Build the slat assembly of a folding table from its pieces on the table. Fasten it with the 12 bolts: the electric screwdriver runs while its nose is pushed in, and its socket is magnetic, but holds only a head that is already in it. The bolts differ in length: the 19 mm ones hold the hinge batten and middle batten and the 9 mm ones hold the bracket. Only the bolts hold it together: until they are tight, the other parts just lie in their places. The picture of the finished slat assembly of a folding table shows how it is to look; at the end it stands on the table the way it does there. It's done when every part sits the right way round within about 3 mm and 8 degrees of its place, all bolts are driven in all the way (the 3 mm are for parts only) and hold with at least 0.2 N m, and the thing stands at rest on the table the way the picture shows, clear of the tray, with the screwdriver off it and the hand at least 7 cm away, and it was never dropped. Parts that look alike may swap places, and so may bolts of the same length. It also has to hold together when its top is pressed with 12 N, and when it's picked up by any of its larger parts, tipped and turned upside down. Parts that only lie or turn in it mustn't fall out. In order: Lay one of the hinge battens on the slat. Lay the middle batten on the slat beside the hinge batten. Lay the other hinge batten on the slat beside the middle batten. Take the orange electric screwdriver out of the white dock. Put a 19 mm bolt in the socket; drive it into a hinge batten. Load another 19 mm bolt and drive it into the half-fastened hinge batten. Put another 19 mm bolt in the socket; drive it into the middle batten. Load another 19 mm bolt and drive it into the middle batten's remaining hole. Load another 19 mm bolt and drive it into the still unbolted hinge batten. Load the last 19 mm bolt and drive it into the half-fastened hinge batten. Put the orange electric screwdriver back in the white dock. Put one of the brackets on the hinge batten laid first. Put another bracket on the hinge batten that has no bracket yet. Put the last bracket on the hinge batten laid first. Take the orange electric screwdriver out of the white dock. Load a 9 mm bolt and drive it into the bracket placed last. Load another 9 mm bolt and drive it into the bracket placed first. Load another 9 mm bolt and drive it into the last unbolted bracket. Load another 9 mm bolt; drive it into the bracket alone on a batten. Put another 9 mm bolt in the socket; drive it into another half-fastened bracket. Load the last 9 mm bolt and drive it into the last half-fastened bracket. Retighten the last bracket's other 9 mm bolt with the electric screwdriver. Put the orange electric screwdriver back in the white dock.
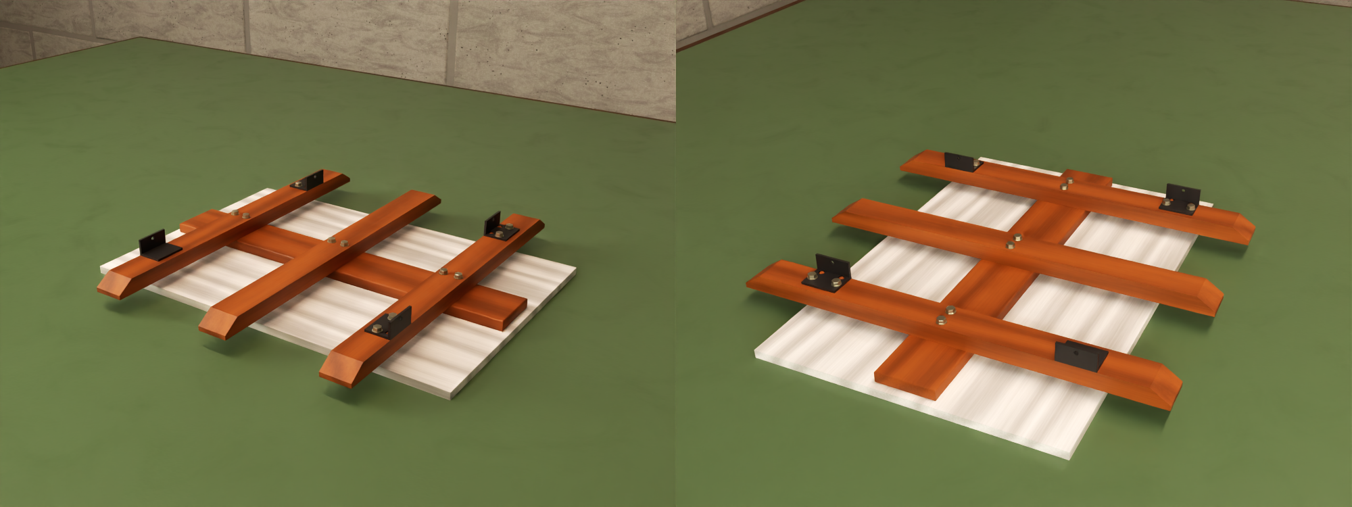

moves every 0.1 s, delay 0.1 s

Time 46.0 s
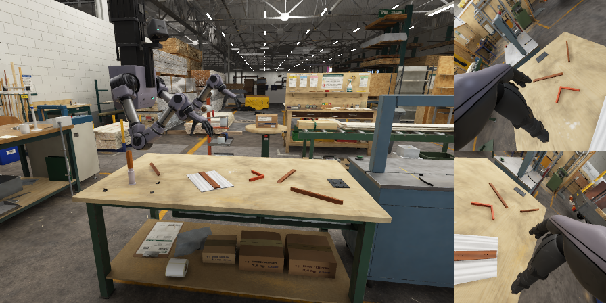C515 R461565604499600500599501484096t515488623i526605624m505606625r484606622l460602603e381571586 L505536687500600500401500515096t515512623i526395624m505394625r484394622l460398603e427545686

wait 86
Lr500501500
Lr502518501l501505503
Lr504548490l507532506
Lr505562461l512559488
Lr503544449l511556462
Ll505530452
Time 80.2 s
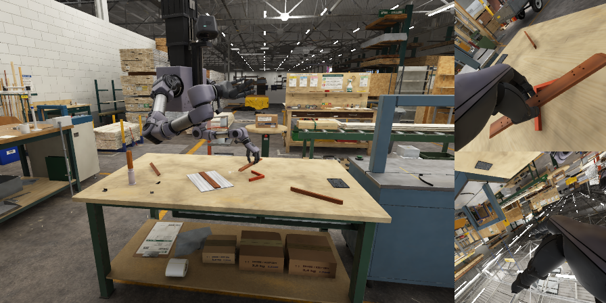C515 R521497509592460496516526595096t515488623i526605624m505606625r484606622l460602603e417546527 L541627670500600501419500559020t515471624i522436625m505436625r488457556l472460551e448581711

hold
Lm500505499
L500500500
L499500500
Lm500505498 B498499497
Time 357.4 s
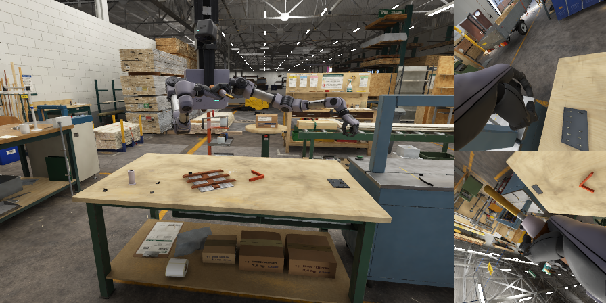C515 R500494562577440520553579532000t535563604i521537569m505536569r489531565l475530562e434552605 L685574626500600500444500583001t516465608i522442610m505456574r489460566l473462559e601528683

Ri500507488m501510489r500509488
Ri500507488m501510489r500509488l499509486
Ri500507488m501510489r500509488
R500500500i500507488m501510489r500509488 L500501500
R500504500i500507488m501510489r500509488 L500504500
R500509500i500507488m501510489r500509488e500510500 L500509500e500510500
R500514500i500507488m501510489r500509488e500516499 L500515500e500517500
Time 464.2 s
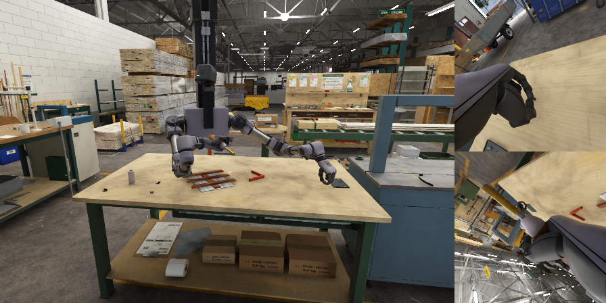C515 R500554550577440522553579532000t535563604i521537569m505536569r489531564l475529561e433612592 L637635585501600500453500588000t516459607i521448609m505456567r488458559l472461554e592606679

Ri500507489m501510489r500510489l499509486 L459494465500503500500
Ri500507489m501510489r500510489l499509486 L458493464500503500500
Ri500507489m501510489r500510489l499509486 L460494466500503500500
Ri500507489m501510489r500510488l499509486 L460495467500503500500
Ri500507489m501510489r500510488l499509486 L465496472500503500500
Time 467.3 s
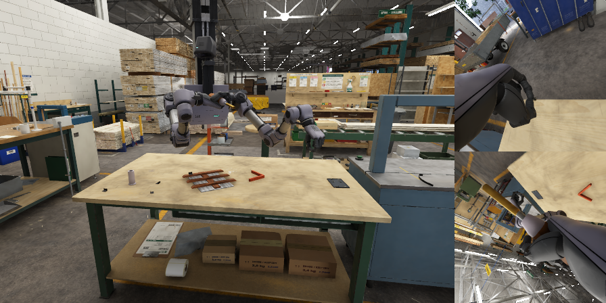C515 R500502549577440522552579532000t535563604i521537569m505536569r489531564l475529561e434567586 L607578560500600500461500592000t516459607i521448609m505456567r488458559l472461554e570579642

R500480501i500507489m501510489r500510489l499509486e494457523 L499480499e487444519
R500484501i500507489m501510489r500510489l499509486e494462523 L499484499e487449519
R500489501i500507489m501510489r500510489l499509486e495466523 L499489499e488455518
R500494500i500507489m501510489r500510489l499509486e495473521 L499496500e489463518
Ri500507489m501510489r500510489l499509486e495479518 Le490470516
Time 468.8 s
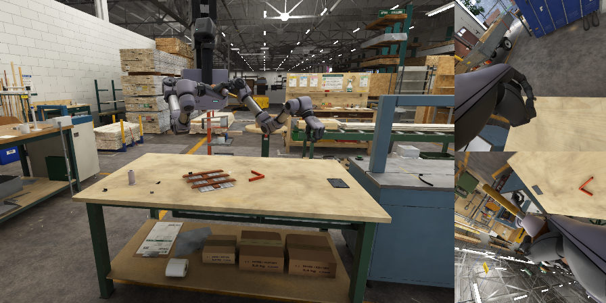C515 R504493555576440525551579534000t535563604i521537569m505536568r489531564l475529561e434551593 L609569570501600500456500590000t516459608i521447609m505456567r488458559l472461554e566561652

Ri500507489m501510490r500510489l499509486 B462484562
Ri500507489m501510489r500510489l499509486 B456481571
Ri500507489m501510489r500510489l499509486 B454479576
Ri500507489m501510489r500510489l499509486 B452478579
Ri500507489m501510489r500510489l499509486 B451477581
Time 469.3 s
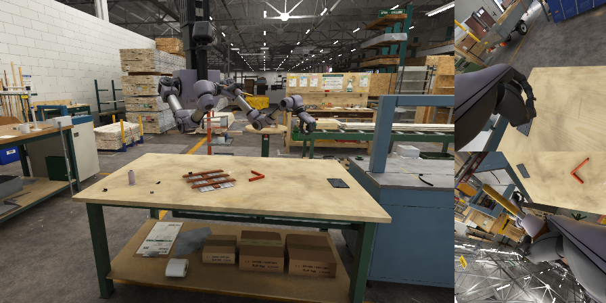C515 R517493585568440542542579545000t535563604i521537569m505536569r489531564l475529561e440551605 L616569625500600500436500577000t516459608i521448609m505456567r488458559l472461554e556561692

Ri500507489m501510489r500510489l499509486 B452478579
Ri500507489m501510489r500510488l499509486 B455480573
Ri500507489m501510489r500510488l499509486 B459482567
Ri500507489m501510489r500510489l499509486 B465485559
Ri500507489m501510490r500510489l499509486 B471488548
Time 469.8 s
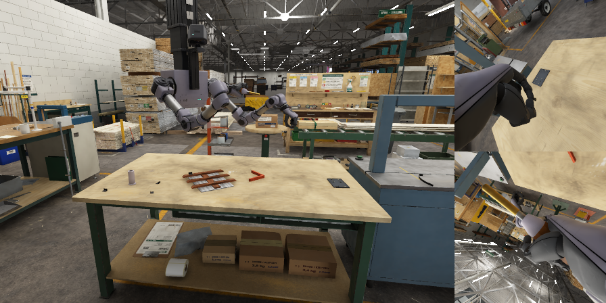C515 R523493622554440559528579555000t535563604i521537569m505536568r489531564l475529561e444551622 L608569686500600500418500558000t516459608i521448609m505456567r488458559l472461554e532561736

Ri500507489m501510490r500510489l499509486 B479491534
Ri500507489m501510490r500510489l499509486 B487495521
Ri500507489m501510489r500510489l499509486
Ri500507489m501510489r500510488l499509486
Ri500507489m501510489r500510488l499509486
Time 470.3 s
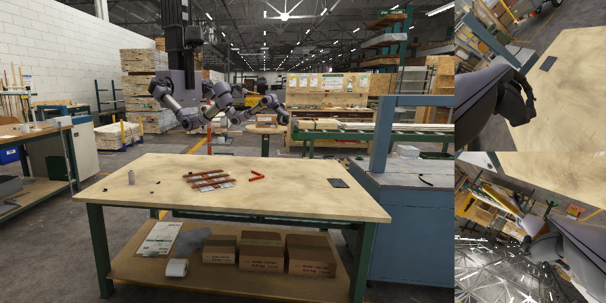C515 R523493635549440563523579557000t535563604i521537569m505536569r489531564l475529561e444551628 L602570706500600500414500550000t516459608i521448609m505456567r488458559l472461554e519561752

Ri500507489m501510489r500510489l499509486
Ri500507489m501510489r500510489l499509486
Ri500507489m501510489r500510489l499509486
Ri500507489m501510489r500510489l499509486
Ri500507489m501510489r500510489l499509486
Ri500507489m501510490r500510489l499509486
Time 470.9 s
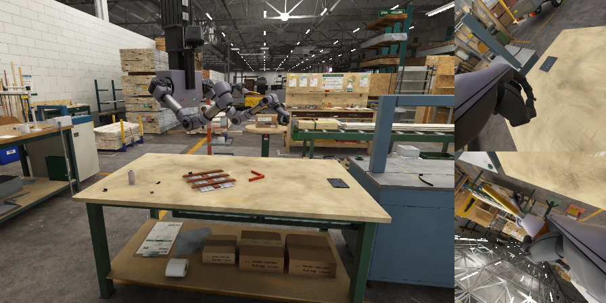C515 R523493634549440563523579557000t535563604i521537569m505536568r489531564l475529561e444551628 L602569705500600500414500550000t516458608i521448609m505456567r488458559l472461554e519561752

Ri500507489m501510490r500510489l499509486
Ri500507489m501510489r500510489l499509486
Ri500507489m501510489r500510488l499509486
Ri500507489m501510489r500510488l499509486
Ri500507489m501510489r500510489l499509486
Ri500507489m501510489r500510489l499509486
Ri500507489m501510489r500510489l499509486
R500501500i500507489m501510490r500510489l499509486 L499501499
R498511502501500503500i500507489m501510490r500510489l499509486 L492505494497501502500
R495525505504500505500i500507489m501510489r500510489l499509486 L483511487494502504500
R492539508506500507500i500507489m501510489r500510488l499509486 L474518479491503507500
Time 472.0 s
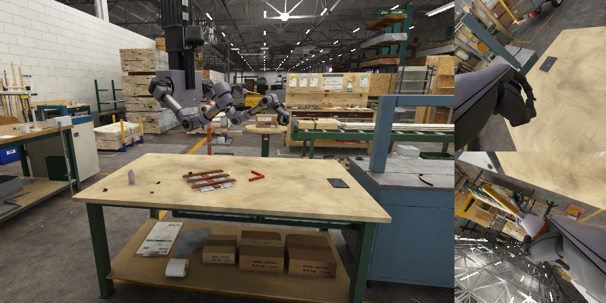C515 R523495635550440563523579557000t535563604i521537569m505536569r489531564l475529561e443552629 L601570704500600499414500551000t516458608i521448609m505456567r488458559l472461554e518561752

R490547509507500509500i500507489m501510489r500510488l499509486 L469523474489504508500
R490551509507500510500i500507489m501510489r500510489l499509486 L467526472487505509500
R489553511508500510500i500507489m501510489r500510489l499509486 L466527472487505509500
R489553513508500510500i500507489m501510490r500510489l499509486 L466526473487505509500
R489553513507499510500i500507489m501510490r500510489l499509486 L467524471487505509500
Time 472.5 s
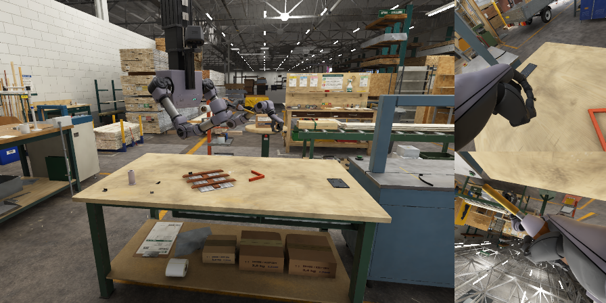C515 R517521640560441554510572568000t535563604i521537569m505536568r489531564l475529561e430570642 L584583690484596479418499557000t516458608i521448609m505456567r488458559l472461554e507570754

R489553511507499510500i500507489m501510489r500510489l499509486 L467524470487505509500
R490553510507500510500i500507489m501510489r500510489l499509486 L468525470487505509500
R489554509508500510500i500507489m501510489r500510489l499509486 L467525470487504509500
R490553509508500510500i500507489m501510489r500510488l499509486 L466525470487504509500
R491552509507500510500i500507489m501510489r500510488l499509486 L466526469487504509500
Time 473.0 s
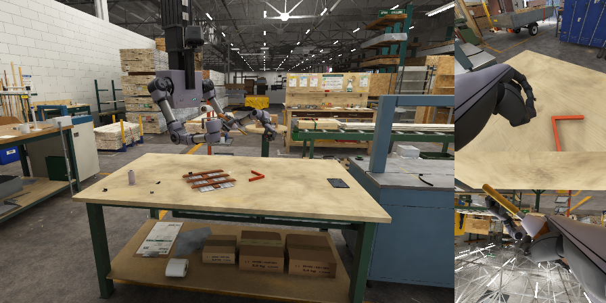C515 R513546644568444547500564577000t535563604i521537569m505536569r489531564l475529561e420577650 L568594675469587462423500564000t516458608i521448609m505456567r488458559l472461554e499576752

R493551510507500510500i500507489m501510489r500510489l499509486 L468528469487505509500
R492551511507500510500i500507489m501510490r500510489l499509486 L467528471487505509500
R492552511508500510500i500507489m501510490r500510489l499509486 L464527470487505509500
R497545506506500508500i500507489m501510490r500510489l499509486 L463526471488504509500
R504535500503500505500i500507489m501510489r500510489l499509486 L465524470488504509500
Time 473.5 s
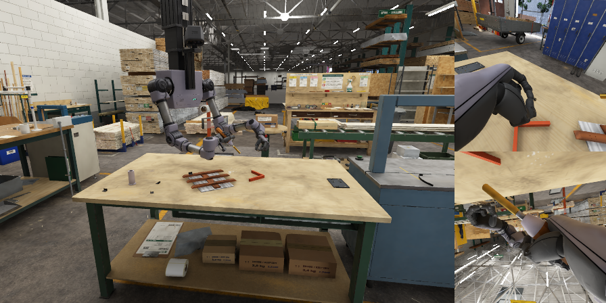C515 R508576650578450538490550586000t535563604i521537569m505536569r489531564l475529561e410582658 L548608657451568446429504570000t516458608i521448609m505456567r488458559l472461554e485581745

R507521498i500507489m501510489r500510489l499509486 L466524469487504508500
R504508499i500507489m501510489r500510488l499509486 L466525470487505508500
Ri500507489m501510489r500510488l499509486 L466526472487505509500
Ri500507489m501510489r500510489l499509486 L468523473488504509500
Ri500507489m501510489r500510489l499509486 L471510480491503506500
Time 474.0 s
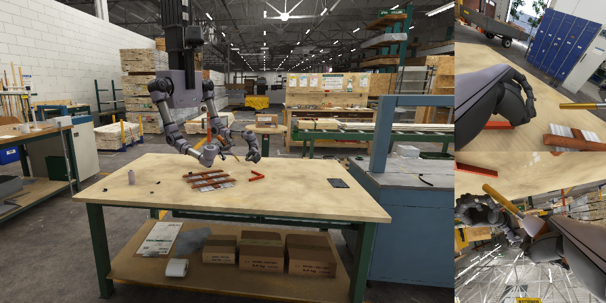C515 R510584649579451537489548587000t535563604i521537569m505536568r489531564l475529561e412581657 L531619643438549438433509574000t516458608i521448609m505456567r488458559l472461554e481581738

Ri500507489m501510490r500510489l499509486 L475497489495502503500
Ri500507489m501510490r500510489l499509486 L484493496
R500499500500500501500i500507489m501510489r500510489l499509486 L493497499499500501500
Ri500507489m501510489r500510489l499509486 L500498499
Ri500507489m501510489r500510488l499509486 L501499500
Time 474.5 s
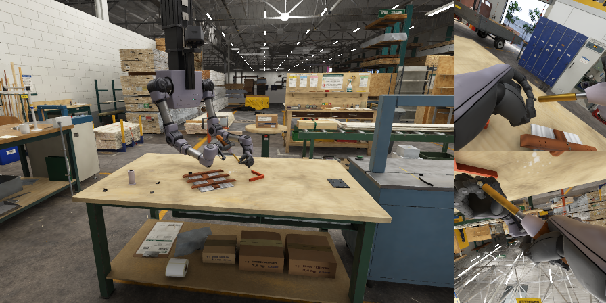C515 R509584649579452538488548587000t535563604i521537569m505536569r489531564l475529561e412581657 L520620637434539436435512575000t516458608i521448609m505456567r488458559l472461554e476582735

Ri500507489m501510489r500510488l499509486
Ri500507489m501510489r500510489l499509486
Ri500507489m501510490r500510489l499509486
Ri500507489m501510490r500510489l499509486
Ri500507489m501510490r500510489l499509486
Ri500507489m501510489r500510489l499509486
Ri500507489m501510489r500510489l499509486
Ri500507489m501510489r500510488l499509486
Ri500507489m501510489r500510488l499509486
Ri500507489m501510489r500510489l499509486
Ri500507489m501510489r500510489l499509486
Ri500507489m501510490r500510489l499509486
Ri500507489m501510490r500510489l499509486
Ri500507489m501510489r500510489l499509486
Ri500507489m501510489r500510489l499509486
Ri500507489m501510489r500510489l499509486
Ri500507489m501510489r500510489l499509486
Ri500507489m501510489r500510488l499509486
Ri500507489m501510489r500510488l499509486
Ri500507489m501510490r500510489l499509486
Ri500507489m501510490r500510489l499509486
Ri500507489m501510490r500510489l499509486
Ri500507489m501510489r500510489l499509486
Ri500507489m501510489r500510489l499509486
Ri500507489m501510489r500510489l499509486
Ri500507489m501510489r500510488l499509486
Ri500507489m501510489r500510488l499509486
Ri500507489m501510489r500510489l499509486
Ri500507489m501510490r500510489l499509486
Ri500507489m501510490r500510489l499509486
Ri500507489m501510490r500510489l499509486
Ri500507489m501510489r500510489l499509486
Ri500507489m501510489r500510489l499509486
Ri500507489m501510489r500510489l499509486
Ri500507489m501510489r500510489l499509486
Ri500507489m501510489r500510488l499509486
Ri500507489m501510489r500510488l499509486
Ri500507489m501510490r500510489l499509486
Ri500507489m501510490r500510489l499509486
Ri500507489m501510490r500510489l499509486
Ri500507489m501510489r500510489l499509486
Ri500507489m501510489r500510489l499509486
Ri500507489m501510489r500510489l499509486
Ri500507489m501510489r500510489l499509486
Ri500507489m501510489r500510489l499509486
Ri500507489m501510489r500510488l499509486
Ri500507489m501510489r500510488l499509486
Ri500507489m501510490r500510489l499509486
Ri500507489m501510490r500510489l499509486
Ri500507489m501510490r500510489l499509486
Ri500507489m501510489r500510489l499509486
Ri500507489m501510489r500510489l499509486
Ri500507489m501510489r500510489l499509486
Ri500507489m501510489r500510489l499509486
Ri500507489m501510489r500510489l499509486
Ri500507489m501510489r500510489l499509486
Ri500507489m501510490r500510489l499509486
Ri500507489m501510490r500510489l499509486
Ri500507489m501510489r500510488l499509486
Ri500507489m501510489r500510488l499509486
Ri500507489m501510489r500510489l499509486
Ri500507489m501510489r500510489l499509486
Ri500507489m501510490r500510489l499509486
Ri500507489m501510490r500510489l499509486
Ri500507489m501510489r500510489l499509486
Ri500507489m501510489r500510489l499509486
Ri500507489m501510489r500510489l499509486
Ri500507489m501510489r500510489l499509486
Ri500507489m501510489r500510489l499509486
Ri500507489m501510490r500510488l499509486
Ri500507489m501510490r500510488l499509486
Ri500507489m501510490r500510489l499509486
Ri500507489m501510489r500510489l499509486
Ri500507489m501510489r500510489l499509486
Ri500507489m501510489r500510489l499509486
Ri500507489m501510489r500510489l499509486
Ri500507489m501510489r500510489l499509486
R500500501498498501500i500507489m501510489r500510489l499509486 L500500499500503498500
R500501503494494503500i500507489m501510490r500510489l499509486 L500499498499511494500
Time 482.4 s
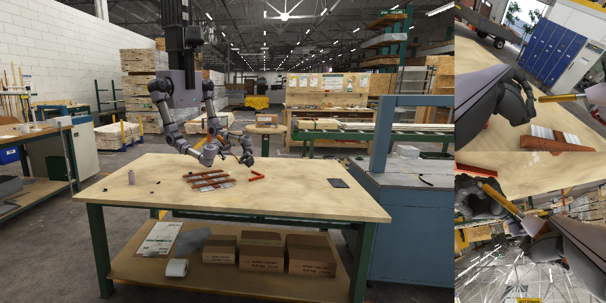C515 R510584649579452538488548587000t535563604i521537569m505536568r489531564l475529561e411581657 L520620637434539436435512575000t516458608i521448609m505456567r488458559l472461554e476582735

R500501504490489504500i500507489m501510490r500510489l499509486 L501497497498518489500
R500501505489487504500i500507489m501510490r500510489l499509486 L502496496498522487500
R499502505490488503500i500507489m501510489r500510488l499509486 L500497497499520488500
R499502503493492502500i500507489m501510489r500510488l499509486 L499498499499512493500
Ri500507489m501510489r500510489l499509486
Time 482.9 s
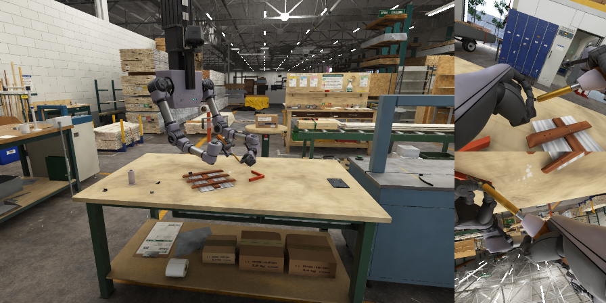C515 R509585652573462557472560575000t535563604i521537569m505536569r489531564l475529561e416579652 L520619636425550456463524590000t516458608i521448609m505456567r488458559l472461554e488577728

Ri500507489m501510489r500510489l499509486 L500501501500501500500
Ri500507489m501510489r500510489l499509486
Ri500507489m501510489r500510489l499509486
Ri500507489m501510490r500510489l499509486
Ri500507489m501510490r500510489l499509486
Ri500507489m501510490r500510489l499509486
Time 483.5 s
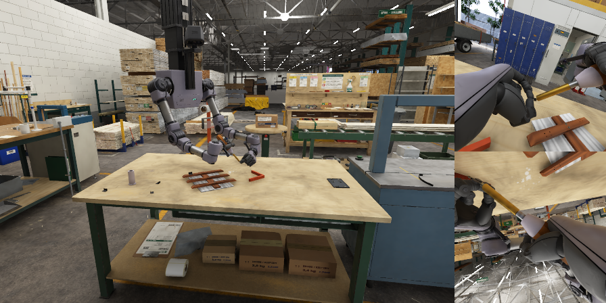C515 R509585652572463559470561574000t535563604i521537569m505536569r489531564l475529561e417578651 L520619637425550457465524590000t516458608i521448609m505456567r488458559l472461554e489576727

Ri500507489m501510489r500510489l499509486
Ri500507489m501510489r500510489l499509486
Ri500507489m501510489r500510489l499509486
Ri500507489m501510489r500510489l499509486
Ri500507489m501510489r500510489l499509486 L499499500
Ri500507489m501510489r500510489l499509486 L498498499
Ri500507489m501510490r500510489l499509486 L498498499501500500500
Ri500507489m501510490r500510489l499509486
Ri500507489m501510490r500510489l499509486
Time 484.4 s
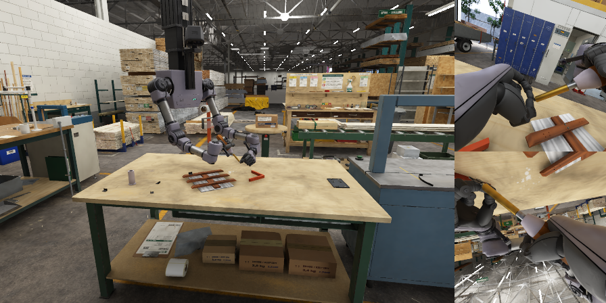C515 R509585652572463559470561574000t535563604i521537568m505536569r489531564l475529561e417578651 L519619636425551458464523591000t516458608i521448609m505456567r488458559l472461554e488576727

Ri500507489m501510489r500510489l499509486 L500499499
Ri500507489m501510489r500510489l499509486 L500499499502498501500
Ri500507489m501510489r500510489l499509486 L500499500507495504500
Ri500507489m501510489r500510489l499509486 L499500503511492507500
Ri500507489m501510489r500510489l499509486 L499500503513490508500
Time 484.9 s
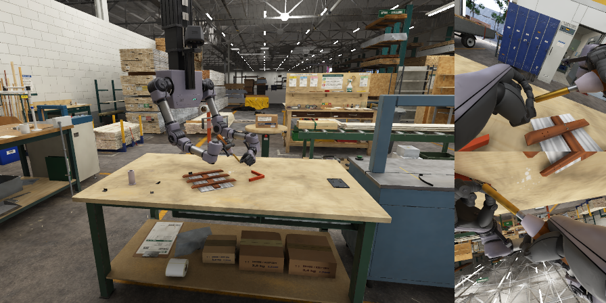C515 R509585652572464559470561574000t535563604i521537569m505536568r489531564l475529561e417579651 L519619636425550457460516590000t516458608i521448609m505456567r488458559l472461554e487577727

Ri500507489m501510489r500510489l499509486 L499501503511491507500
Ri500507489m501510490r500510489l499509486 L500500501506495504500
Ri500507489m501510490r500510489l499509486 L501501500502499501500
Ri500507489m501510490r500510489l499509486 L502502499
Ri500507489m501510489r500510488l499509486 L502502499
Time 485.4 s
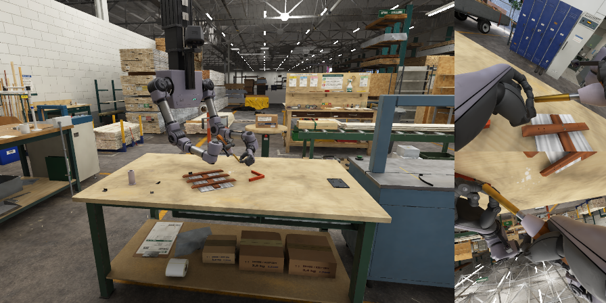C515 R509585652572463559470561574000t535563604i521537568m505536569r489531564l475529561e417578651 L519619637425550456451502587000t516458608i521448609m505456567r488458559l472461554e481579728

Ri500507489m501510489r500510488l499509486
Ri500507489m501510489r500510489l499509486
Ri500507489m501510490r500510489l499509486
Ri500507489m501510490r500510489l499509486
Ri500507489m501510490r500510489l499509486
Ri500507489m501510489r500510489l499509486
Ri500507489m501510489r500510489l499509486
Ri500507489m501510489r500510489l499509486
Ri500507489m501510489r500510489l499509486
Ri500507489m501510489r500510489l499509486
Ri500507489m501510490r500510489l499509486
Ri500507489m501510490r500510489l499509486
Ri500507489m501510490r500510489l499509486
Ri500507489m501510489r500510489l499509486
Ri500507489m501510489r500510489l499509486
Ri500507489m501510489r500510489l499509486
Ri500507489m501510489r500510489l499509486
Ri500507489m501510490r500510489l499509486
Ri500507489m501510490r500510489l499509486
Ri500507489m501510490r500510489l499509486
Ri500507489m501510489r500510489l499509486 Lt500498499
Ri500507489m501510489r500510489l499509486
Ri500507489m501510489r500510489l499509486
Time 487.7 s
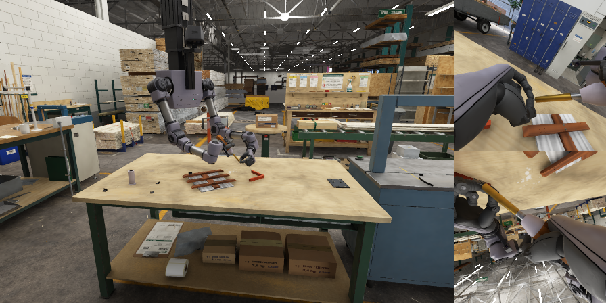C515 R509585652572463559470561574000t535563604i521537568m505536569r489531564l475529561e417578651 L519619637425550457451502587000t516459608i521448609m505456567r488458559l472461554e482579728

Ri500507489m501510489r500510489l499509486
Ri500507489m501510489r500510489l499509486
Ri500507489m501510490r500510489l499509486
Ri500507489m501510490r500510489l499509486
Ri500507489m501510490r500510489l499509486
Ri500507489m501510489r500510489l499509486
Ri500507489m501510489r500510488l499509486
Ri500507489m501510489r500510488l499509486
Ri500507489m501510489r500510489l499509486
Ri500507489m501510489r500510489l499509486
Ri500507489m501510490r500510489l499509486
Ri500507489m501510490r500510489l499509486
Ri500507489m501510490r500510489l499509486
Ri500507489m501510489r500510489l499509486
Ri500507489m501510489r500510489l499509486
Ri500507489m501510489r500510489l499509486 Lt501498499
Ri500507489m501510489r500510489l499509486
Ri500507489m501510489r500510489l499509486
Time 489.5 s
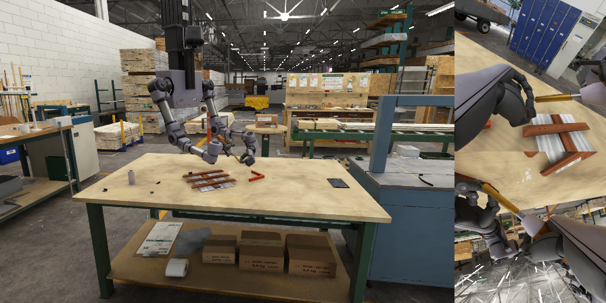C515 R509585652572463559470561574000t535563604i521537568m505536568r489531564l475529561e417578651 L519619637425550457451502587000t516459608i521449609m505456567r488458559l472461554e482579728

Ri500507489m501510490r500510489l499509486
Ri500507489m501510490r500510489l499509486
Ri500507489m501510490r500510489l499509486
Ri500507489m501510489r500510489l499509486
Ri500507489m501510489r500510489l499509486 L500501500t501499500i500502499
Ri500507489m501510489r500510489l499509486 Lt500499500i500501500
Ri500507489m501510489r500510489l499509486 Lt500501500i500499500
Ri500507489m501510489r500510489l499509486
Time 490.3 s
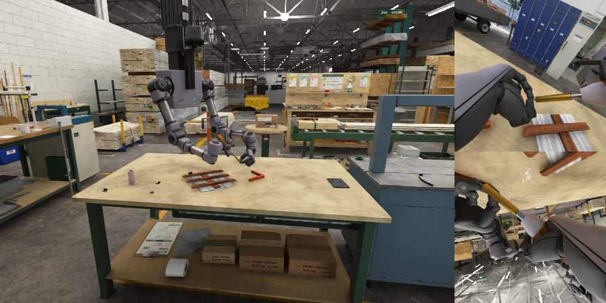C515 R509585652572463559470561574000t535563604i521537568m505536568r489531564l475529561e417578651 L519619637425550457451502587000t516459608i521448609m505456567r488458559l472461554e482579728

Ri500507489m501510490r500510489l499509486 Lt500502500i500499500
Ri500507489m501510490r500510489l499509486 Lt500502500i500498500
Ri500507489m501510489r500510489l499509486 Lt500504500i501495500
Ri500507489m501510489r500510489l499509486
Ri500507489m501510489r500510489l499509486 Lt500503500m500500502r500501502l500501502
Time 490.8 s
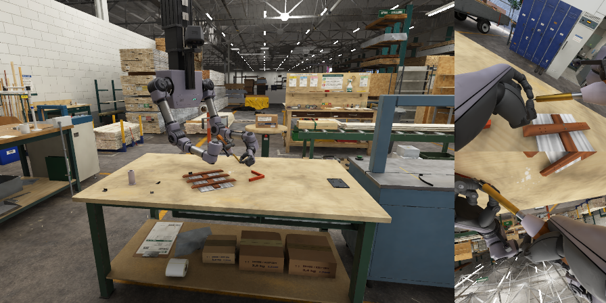C515 R509585652572463559470561574000t535563604i521537568m505536569r489531564l475529561e417578651 L519620637425550457451502587000t516462608i522445609m505456567r488458559l472461554e482579728

Ri500507489m501510489r500510489l499509486 Li500498500m500501505r500501504l500501504
R497496501i500507489m501510490r500510489l499509486 L505499502t500502500m500501505r500501505l500501504
R488486503i500507489m501510490r500510489l499509486 L515498507501500499500m500500504r500501504l500501503
R479483504502503504500i500507489m501510490r500510489l499509486 L528498514503499497500r500501503l500501502
R473493501507510512500i500507489m501510489r500510489l499509486 L538498523505498495500i500500501m500500502
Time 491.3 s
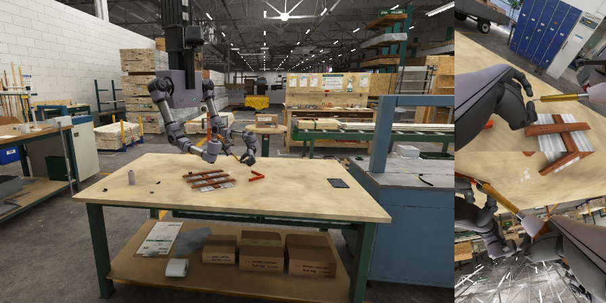C515 R507583653572463559470561574000t535563604i521537569m505536569r489531564l475529561e415579652 L522619638425550457451502587001t516465608i522442609m505457572r489460564l473462558e484578729

R470508497511515519500i500507489m501510489r500510489l499509486 L542498529507498493500l500500501
R470515494513517522500i500507489m501510489r500510489l499509486 L543499532507497492500
R472516493513518522500i500508489m501510489r500510489l499509486 L543499531507497492500t500500501
R474517494513519522500i500508489m501510489r500510489l499509486 L545499532507497493500
R476517496513518522500i500507489m501510490r500510489l499509486 L544498532507497493500
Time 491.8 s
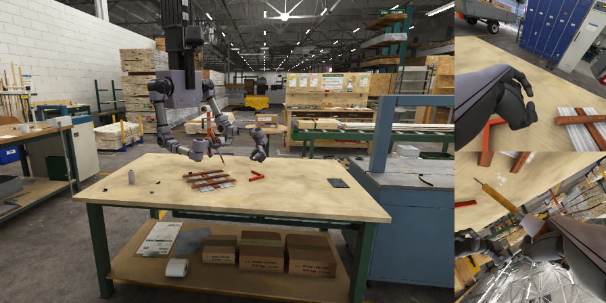C515 R493586650592481534475538589000t535563604i521537568m505536568r489531564l475529561e394585661 L543619653433563460447498585002t516466608i522441610m505457574r489460566l473462559e495576736

R476517496513518522500i500507489m501510490r500510489l499509486 L545499534507497493500
R479519496511516519500i500507489m501510489r500510489l499509486 L544499533507497493500
R488525497507510512500i500507489m501510489r500510489l499509486 L542500533507496493500
R496526499503504505500i500507489m501510489r500510489l499509486 L541500535507496493500
R501515500i500507489m501510489r500510489l499509486 L538498536506496494500
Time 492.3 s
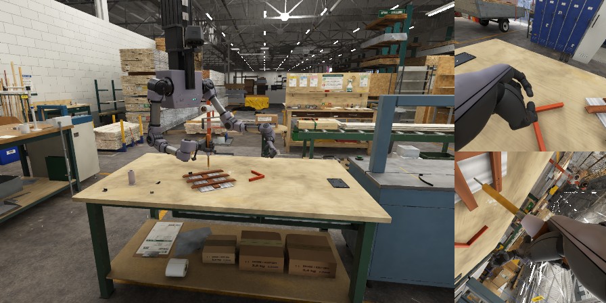C515 R483598647599510506493514599000t535563604i521537568m505536568r489531564l475529561e376585667 L565619670444575465442494581002t516466609i522441610m505457574r489460566l473462559e508570743

Ri500507489m501510490r500510489l499509486 L536496537506496494500
R500500500i500507489m501510490r500510489l499509486 L534495537506496494500
Ri500507489m501510490r500510489l499509486 L535493537507496493500
Ri500507489m501510489r500510489l499509486 L536490538506496494500
Ri500507489m501510489r500510489l499509486 L535488540506495494500
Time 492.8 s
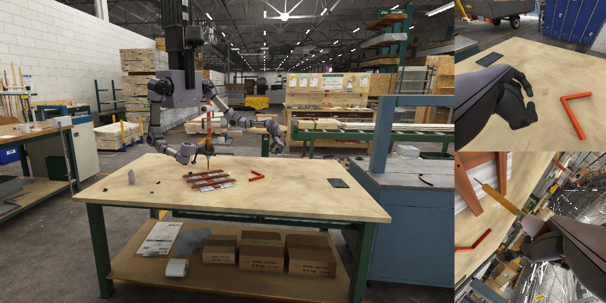C515 R483602647599510505494514599000t535563604i521537568m505536569r489531564l475529561e377585668 L584617689454584470436492576002t516466609i522441610m505457574r489460566l473462559e516563750

Ri500507489m501510489r500510489l499509486 L533487541506495494500
Ri500507489m501510489r500510489l499509486 L531487542506495494500
Ri500507489m501510489r500510489l499509486 L530485542506496495500
Ri500507489m501510489r500510489l499509486 L529482541506495495500
Ri500507489m501510490r500510489l499509486 L528480540505495495500
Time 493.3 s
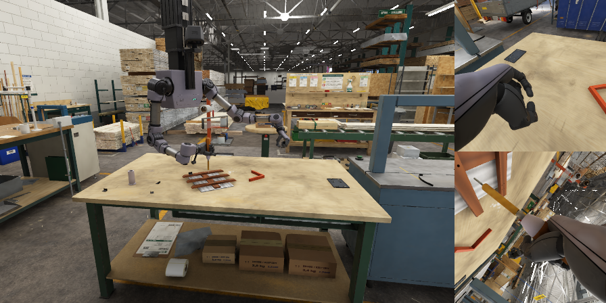C515 R483602647599510505493514599000t535563604i521537568m505536568r489531564l475529561e377585668 L601611711465591476429491570002t516466609i522441610m505457574r489460566l473462559e523556759

Ri500508489m501510490r500510489l499509486 L526479540505495495500
Ri500508489m501510490r500510488l499509486 L526477540505495495500
R500499500501500501500i500507489m501510489r500510488l499509486 L525476540505495495500
Ri500507489m501510489r500510489l499509486 L524475542505495495500
Ri500507489m501510489r500510489l499509486 L523474543505494496500
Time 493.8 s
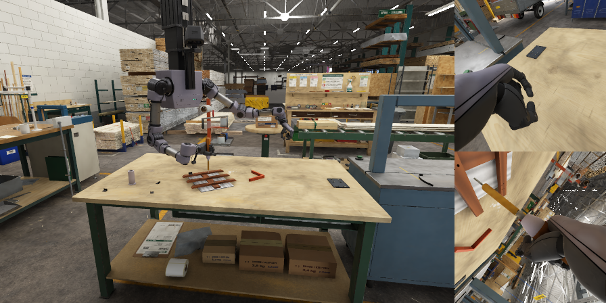C515 R483602647599510505493513599000t535563604i521537568m505536569r489531564l475529561e377585668 L615600732475595481422492562002t516466609i522441610m505457574r489460566l473462559e529548766

Ri500508489m501510489r500510489l499509486 L521476543505494496500
Ri500508489m501510489r500510489l499509486 L519476543505494496500
Ri500507489m501510490r500510489l499509486 L518475546505494495500
Ri500507489m501510490r500510489l499509486 L516474547505494496500
Ri500507489m501510490r500510489l499509486 L513474546504494496500
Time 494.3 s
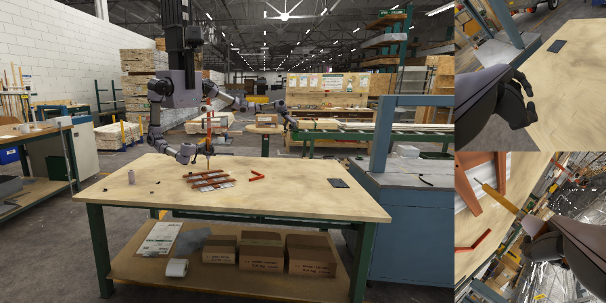C515 R483602647599510505493513599000t535563604i521537568m505536568r489531564l475529561e377585668 L626587755484598487416493553002t516466609i522441610m505457574r489460566l473462559e533538773

Ri500507489m501510489r500510489l499509486 L510473546504494496500
Ri500507489m501510489r500510489l499509486 L508472546504494496500
Ri500508489m501510489r500510489l499509486 L508471546504494496500
Ri500508489m501510489r500510489l499509486 L508473545504494496500
Ri500507489m501510489r500510489l499509486 L506475544504494497500
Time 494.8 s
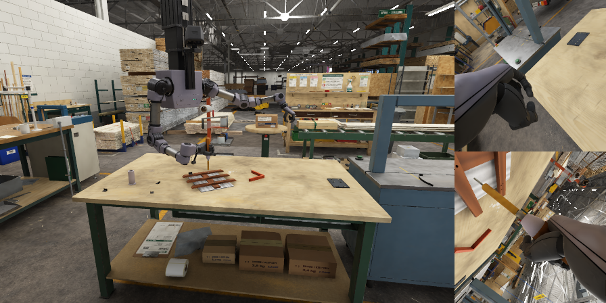C515 R483602647599510505493513599000t535563604i521537568m505536568r489531564l475529561e377585668 L631573779492599493410495543002t516466609i522441610m505457574r489460566l473462559e534529782

Ri500507489m501510489r500510489l499509486 L502475545504493497500
Ri500507489m501510490r500510489l499509486 L500474546504493497500
R500500500i500508489m501510490r500510489l499509486 L500476548504493496500
Ri500508489m501510490r500510489l499509486 L500486540503495497500
Ri500507489m501510489r500510489l499509486 L499506524502497498500
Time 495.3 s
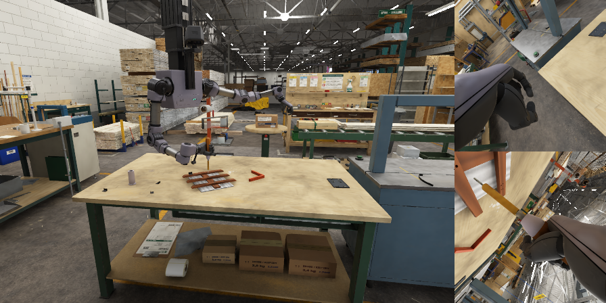C515 R483602647599510505493513599000t535563604i521537568m505536569r489531564l475529561e377585668 L632560803498600499405498532002t516466609i522441610m505457574r489460566l473462559e534520789

Ri500507489m501510489r500510489l499509486 L500520506
Ri500507489m501510489r500510489l499509486 L499517500
Ri500508489m501510489r500510489l499509486
Ri500508489m501510489r500510489l499509486 L501500501500499500500
Ri500507489m501510490r500510489l499509486
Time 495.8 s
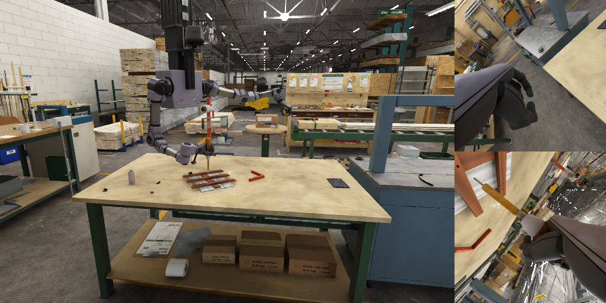C515 R483602647599510505493513599000t535563604i521537568m505536568r489531564l475529561e377585668 L632564809500600501405499530002t516466609i522441610m505457574r489460566l473462559e534519790

Ri500507489m501510490r500510489l499509486
Ri500507489m501510490r500510489l499509486 L500500499
Ri500508489m501510489r500510489l499509486
Ri500508489m501510489r500510489l499509486
Ri500507489m501510489r500510489l499509486
